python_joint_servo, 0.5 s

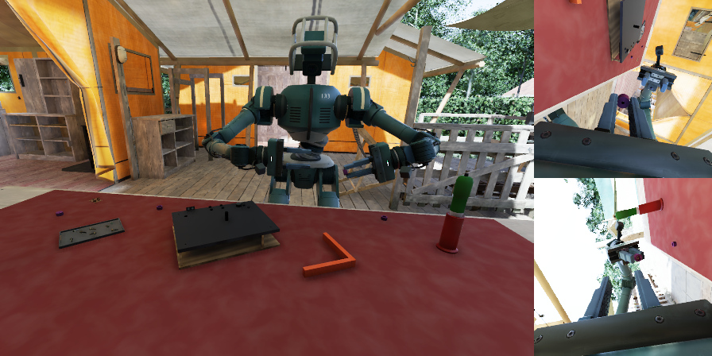R joints 52 35 -57 84 145 -52 6, 510 -16 202, 0 100 -1, 0 -1 -100, 36. L joints 52 47 -53 86 130 -65 16, 502 116 169, -1 -94 -34, 0 -34 94, 18. Torso joints 332. Base. Camera 1260 -47 370, -95 -12 -30, -13 99 2
right.servo_j([0.902, 0.619, -0.992, 1.460, 2.525, -0.914, 0.100])
right.gripper.move(0.036)
left.servo_j([0.914, 0.815, -0.923, 1.498, 2.267, -1.131, 0.286])
left.gripper.move(0.018)
torso.move(0.332)
base.move(0.000, 0.000, 0.000)

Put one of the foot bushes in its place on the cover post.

right.servo_j([0.877, 0.589, -0.962, 1.457, 2.491, -0.908, 0.112])
left.servo_j([0.791, 0.613, -0.809, 1.453, 2.415, -1.024, 0.158])
left.gripper.move(0.012)
